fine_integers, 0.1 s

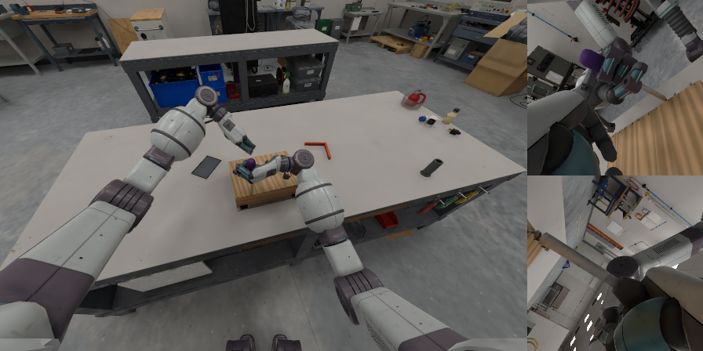R 639 108 233, 46 89 7, -89 45 11, 0, tips 48 77 128, 30 51 81, 7 50 80. L 751 68 194, 16 -43 -89, 77 62 -16, 1, tips 24 -43 133, 27 -74 135, 9 -54 93. Base. Head 0 50. Camera 174 0 713, 64 0 -77, 0 -100 0
63950,10842,23256,-7504,13920,9579,0,4752,7697,12779,2999,5073,8080,736,5001,8015,75091,6786,19420,11479,25216,-4707,101,2443,-4255,13334,2672,-7353,13535,868,-5441,9311,0,0,0,-6,8744

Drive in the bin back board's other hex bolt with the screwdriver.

63950,10843,22746,-7529,13978,9563,0,4674,7952,12636,3115,5788,7286,701,5302,7618,75067,6776,19398,11479,25215,-4704,117,2448,-4258,13335,2659,-7301,13490,869,-5387,9300,2,9,1,-13,8737
